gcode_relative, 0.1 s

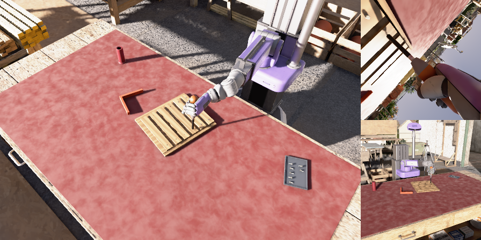R 752 -40 165, 42 -90 -12, 87 44 -23, 0, tips 36 65 102, 19 32 74, 5 28 74, -8 26 69, -20 27 69. Base. Camera 1391 502 1092, -48 -41 -77, -64 77 0

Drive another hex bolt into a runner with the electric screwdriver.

G91 G1 X0.5 Y-0.8 Z-0.9
